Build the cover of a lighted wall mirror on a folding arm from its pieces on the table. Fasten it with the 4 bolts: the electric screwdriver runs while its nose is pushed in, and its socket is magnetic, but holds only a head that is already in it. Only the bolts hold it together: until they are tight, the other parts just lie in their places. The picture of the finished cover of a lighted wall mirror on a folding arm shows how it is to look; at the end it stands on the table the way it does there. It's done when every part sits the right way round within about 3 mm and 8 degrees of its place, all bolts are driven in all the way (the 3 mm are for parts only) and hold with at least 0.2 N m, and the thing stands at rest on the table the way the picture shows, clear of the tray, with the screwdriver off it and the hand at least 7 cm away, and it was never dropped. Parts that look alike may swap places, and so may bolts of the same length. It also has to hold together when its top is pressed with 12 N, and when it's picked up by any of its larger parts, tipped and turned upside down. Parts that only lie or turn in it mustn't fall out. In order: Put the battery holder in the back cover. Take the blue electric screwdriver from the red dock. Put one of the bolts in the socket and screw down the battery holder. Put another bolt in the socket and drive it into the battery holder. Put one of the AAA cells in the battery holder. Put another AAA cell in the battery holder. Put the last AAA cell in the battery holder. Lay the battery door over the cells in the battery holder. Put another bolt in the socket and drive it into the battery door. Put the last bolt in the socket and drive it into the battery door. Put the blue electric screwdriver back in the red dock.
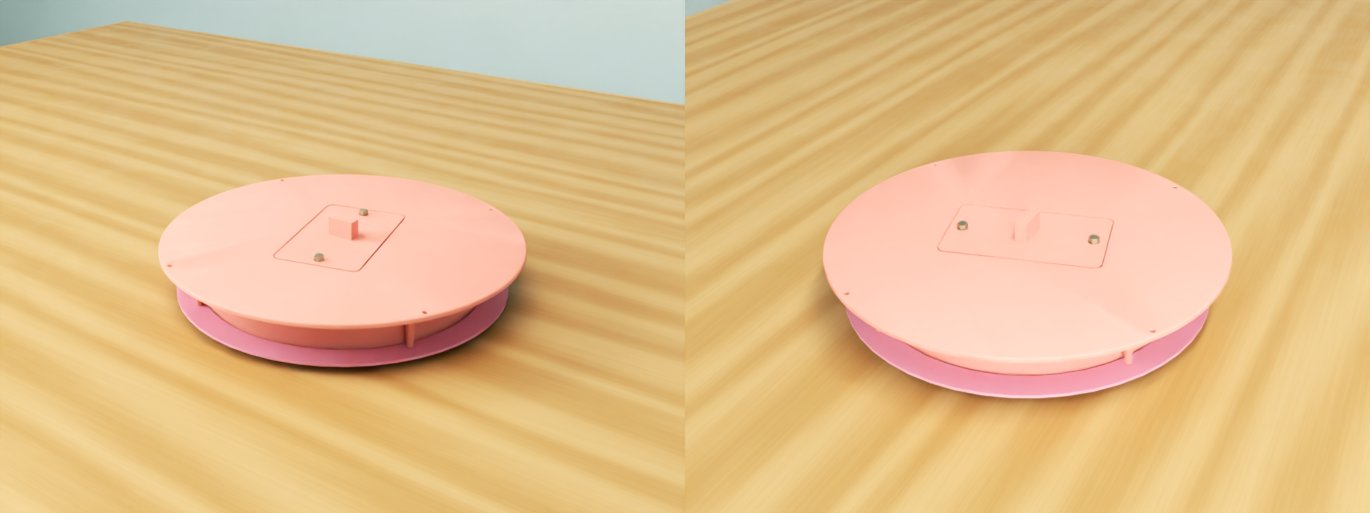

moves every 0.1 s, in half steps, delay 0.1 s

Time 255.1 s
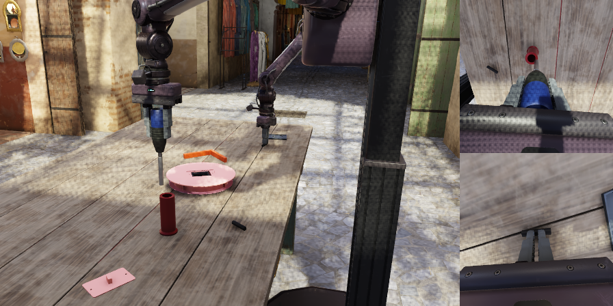C517 R539630697500600499547500588006e584502677 L456568492501600500406501534037e503479440

hold
hold
hold
hold
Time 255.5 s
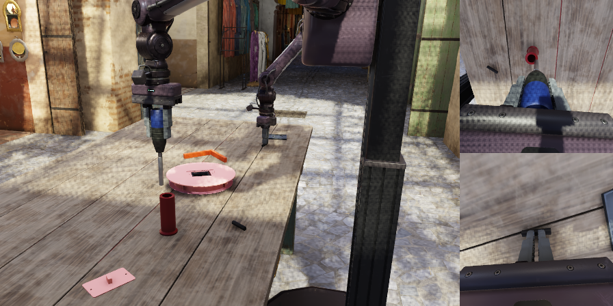C517 R539630697500600499547500588006e584502677 L456568492501600500406501534037e503479440

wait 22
R504498497
R504494497
R503490499500500500540
R503486499500500500540
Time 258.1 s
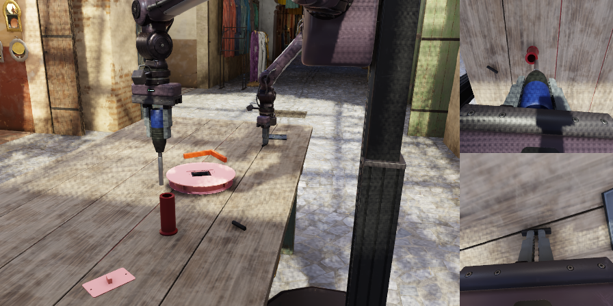C517 R539630697500600499547500588006e584502677 L455568492501600499406501534037e503479440

R500482500500500500540
R499482502500500500540
R499484502500500500539
R498488499
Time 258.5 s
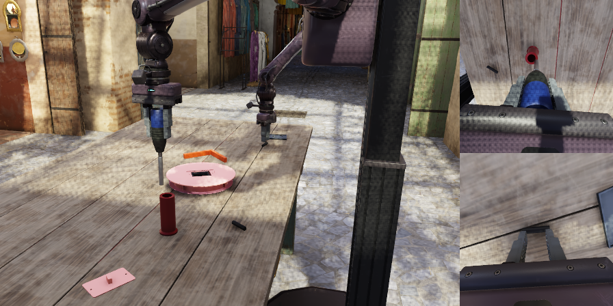C517 R539626697501600499547500588044e585500678 L456568492501600500406501534037e503479440

R498492499
hold
hold
hold
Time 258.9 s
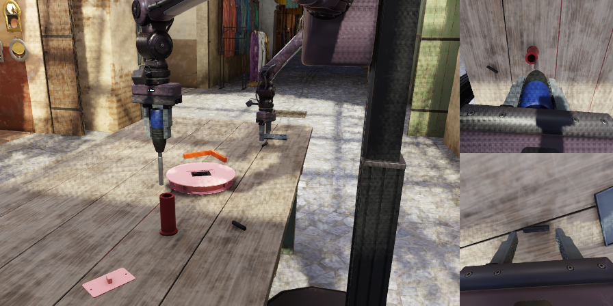C517 R539625697501600499547501588062e586499678 L456568492501600499406501534037e503479440

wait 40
R501500498498500499500
R501504498495500493500
R501508498492500485500
R500512500488500476500
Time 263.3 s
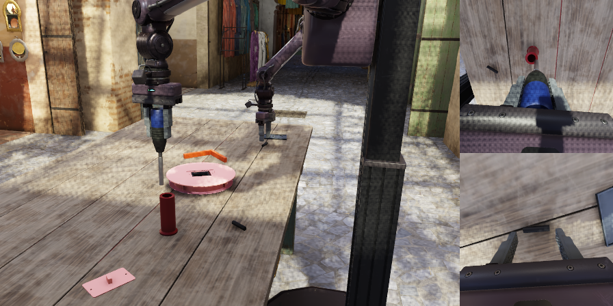C517 R539626697506600496547501588062e581502677 L456568492501600499406501534037e503479440

R500516500487498470500
R501516498489500478500
R502514496493500487500
R506508497
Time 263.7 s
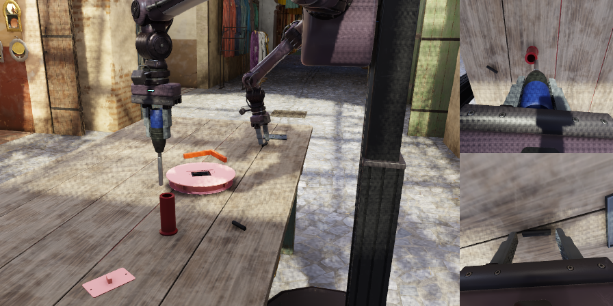C517 R538630697522597487547501588062e567511672 L455569492501600499406501534037e503479440

R505504496
R505502498
hold
hold
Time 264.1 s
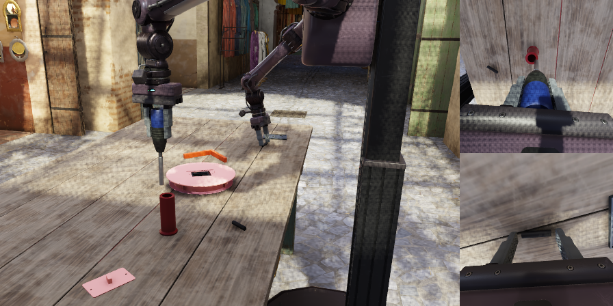C517 R539631697523596487547501589062e566512672 L456568492501600500406501534037e503479440

hold
hold
hold
hold
hold
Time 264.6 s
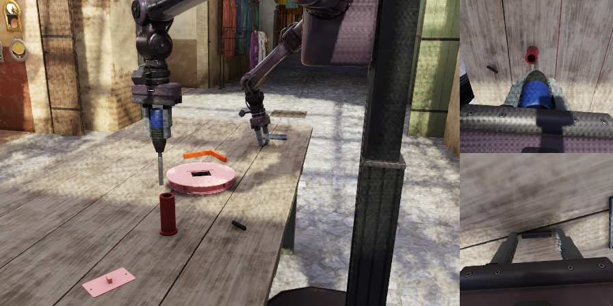C517 R539631697523596487547501589062e566512672 L456568492501600499406501534037e503479440

hold
R501498498500500500480
hold
hold
hold
